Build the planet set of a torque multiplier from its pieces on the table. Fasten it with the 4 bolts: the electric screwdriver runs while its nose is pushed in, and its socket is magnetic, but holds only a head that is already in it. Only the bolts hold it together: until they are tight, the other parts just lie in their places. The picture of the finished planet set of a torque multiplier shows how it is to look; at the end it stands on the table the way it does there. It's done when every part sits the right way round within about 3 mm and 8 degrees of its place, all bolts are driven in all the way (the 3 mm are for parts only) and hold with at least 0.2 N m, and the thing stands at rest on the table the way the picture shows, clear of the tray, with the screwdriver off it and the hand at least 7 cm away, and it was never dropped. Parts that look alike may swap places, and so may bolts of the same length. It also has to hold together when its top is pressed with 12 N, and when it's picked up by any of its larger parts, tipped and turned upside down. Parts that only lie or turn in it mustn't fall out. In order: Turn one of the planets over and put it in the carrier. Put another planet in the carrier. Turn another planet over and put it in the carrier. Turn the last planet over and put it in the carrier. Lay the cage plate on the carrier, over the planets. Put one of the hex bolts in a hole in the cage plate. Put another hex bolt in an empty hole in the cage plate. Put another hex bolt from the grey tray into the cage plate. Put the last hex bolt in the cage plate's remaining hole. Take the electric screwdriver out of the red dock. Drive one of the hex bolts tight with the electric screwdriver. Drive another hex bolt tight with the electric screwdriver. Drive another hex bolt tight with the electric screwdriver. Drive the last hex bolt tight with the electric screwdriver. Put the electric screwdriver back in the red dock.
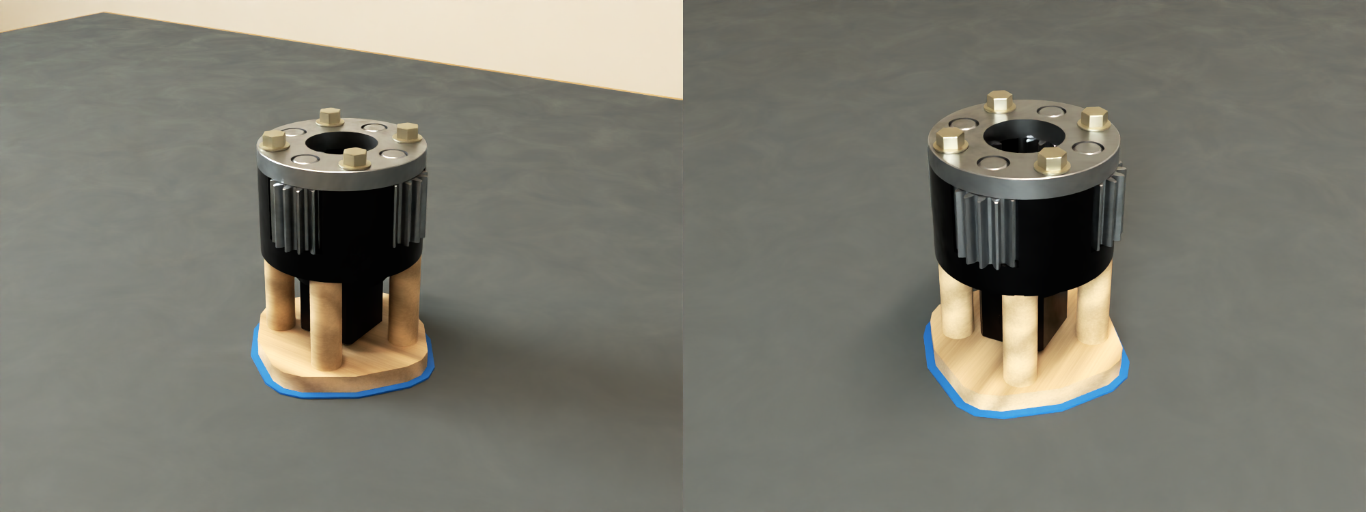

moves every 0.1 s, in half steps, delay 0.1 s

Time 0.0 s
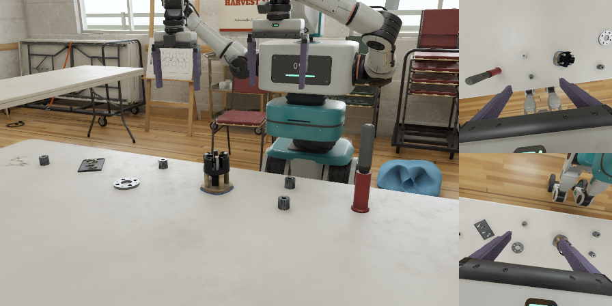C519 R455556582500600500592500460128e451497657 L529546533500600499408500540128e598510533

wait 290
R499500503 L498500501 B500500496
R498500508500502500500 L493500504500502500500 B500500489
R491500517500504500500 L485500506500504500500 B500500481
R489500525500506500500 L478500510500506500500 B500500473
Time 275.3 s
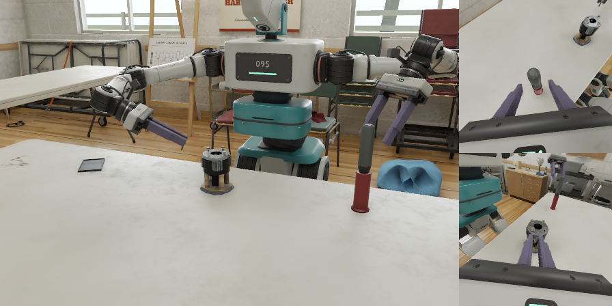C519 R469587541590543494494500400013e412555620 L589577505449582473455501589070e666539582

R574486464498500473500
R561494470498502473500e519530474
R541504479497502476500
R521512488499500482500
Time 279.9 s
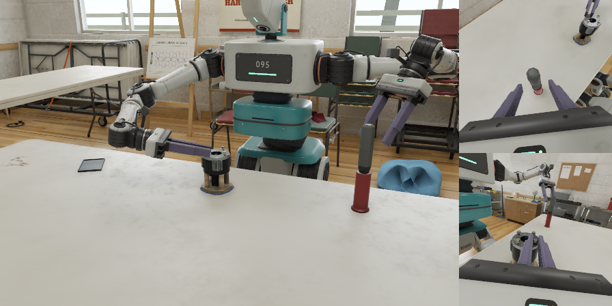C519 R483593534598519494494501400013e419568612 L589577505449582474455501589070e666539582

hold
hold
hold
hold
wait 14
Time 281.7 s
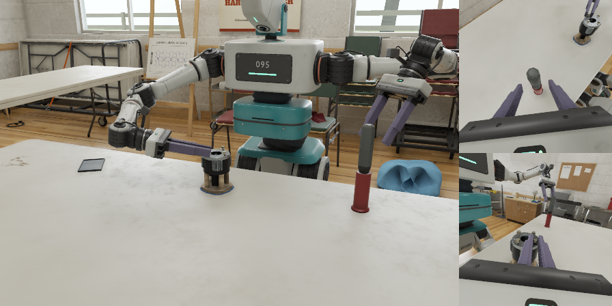C519 R483593534598519494494501400013e419568612 L589577505449582474455501589070e666539582

hold
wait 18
R500500500500500500515
R500500500500500500510
hold
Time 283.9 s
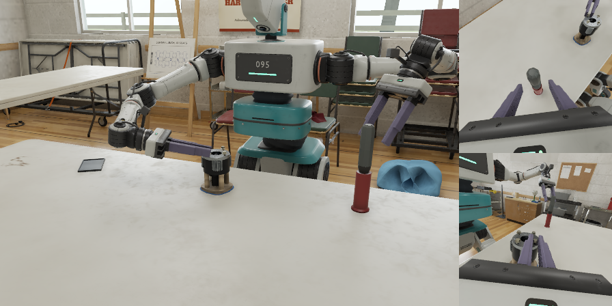C519 R483593534598519494494501400020e419568612 L589577505449582474455501589070e666539582

hold
hold
hold
hold
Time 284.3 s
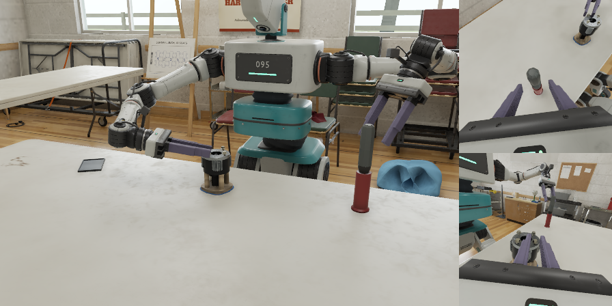C519 R483593534598519494494501400023e419568612 L589577505449582474455501589070e666539582

R497496499 L497504499
R491492501 L493508497
R487488501 L488516496
R487486501 L481524493
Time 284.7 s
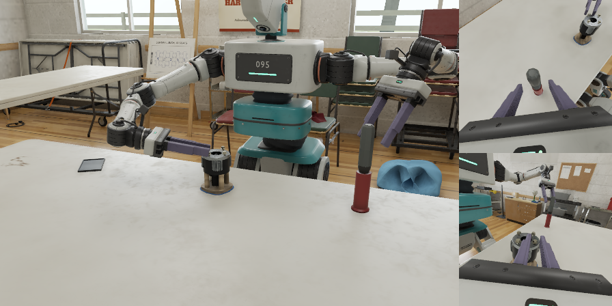C519 R481592534598519494494501400023e419567612 L588579504449582474455501589070e666539581

R491490501 L478530490
L480530491
L483528492
L486526492
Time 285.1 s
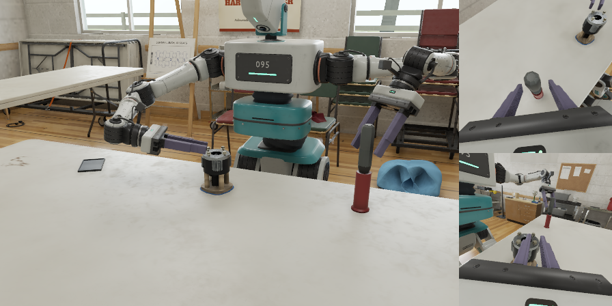C519 R480591534598519494494501400023e418566612 L584585502449582474455501589070e665539577

R500500500 L486522492
L486522492
L488518496
L492512495
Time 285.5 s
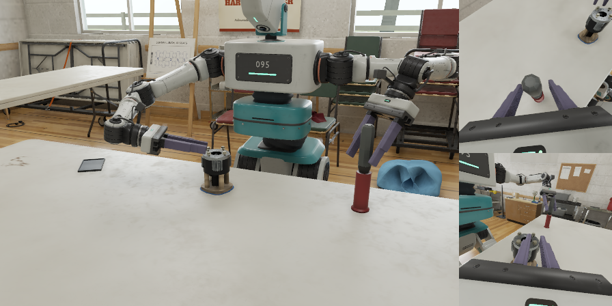C519 R480591534598519494494501400023e418566612 L581589501449582474455501590070e664540575

L496506498
L499504498
hold
L500500500502500499460
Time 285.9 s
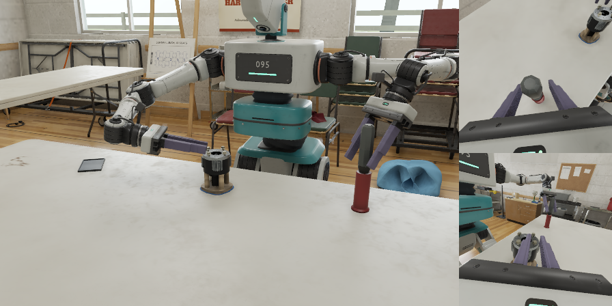C519 R480590534598519494494501400023e418566612 L580591500449582474455501589070e664540574

L500500500502500499460
L500500500500500500460
L500500500500500500460
L500500500500500500460
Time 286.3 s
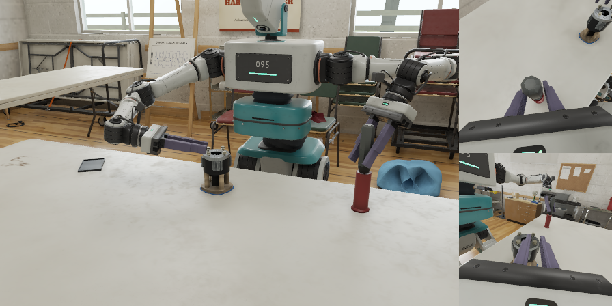C519 R480590534598519494494501400023e418566612 L580591500449582474455500589034e664540574

L499500503
hold
hold
hold
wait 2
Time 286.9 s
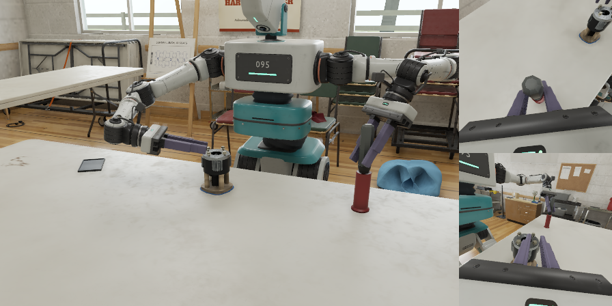C519 R480591534598519494494501400023e418566612 L580591500449582474455501589034e664540574

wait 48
R499498503 L499498503
R497492507 L499488503
R489484513 L501474502
R478476532 L501454502
R466476551 L500440500
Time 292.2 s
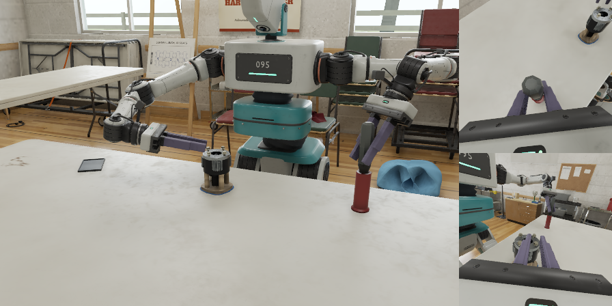C519 R479588537598519494494501400023e416565616 L580587500449582475455500589034e663540573

R453478566 L500432500
R446480573e467480569 L500430500
R443478579 L497426502
R443478579 L490428503
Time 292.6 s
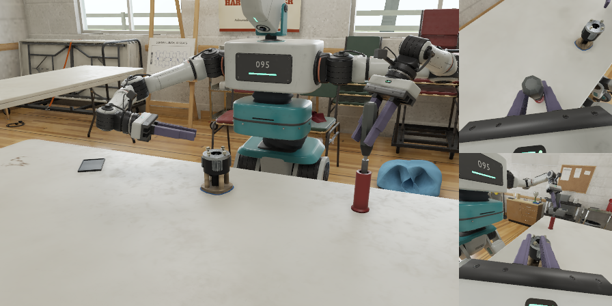C519 R470584549598519493493501400023e410562628 L580575500449582474455500589034e663540571

R446482580 L478438506
R453484573 L460450511
R464488557 L435466521
R476494538 L419478528
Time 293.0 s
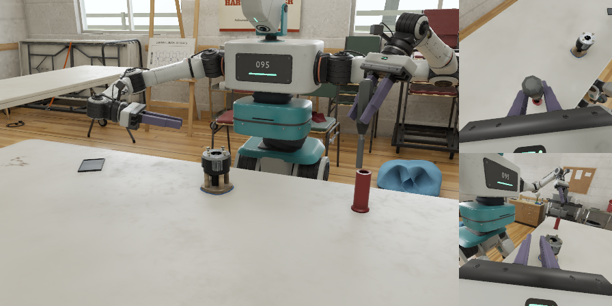C519 R458580566598519493493500400023e406559644 L575561502449582474455500589034e659541563

R488498519 L410488534e465494446
R495498508 L407490536
R498500501 L409492535
L410496533e446490442
